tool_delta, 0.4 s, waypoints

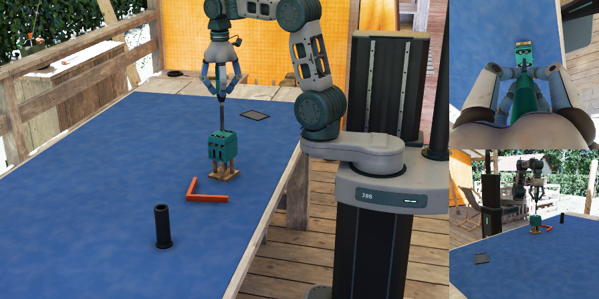R -26 516 1677, 0 100 0, 12 0 -99, 28, tips 0 -21 156, 22 0 157, 0 26 157, -24 0 157. Base. Camera 823, -1 40 92, 100 3 0

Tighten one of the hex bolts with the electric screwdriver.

R504479503500500500485t499521488i462505473m496457469r541504471 B500500500
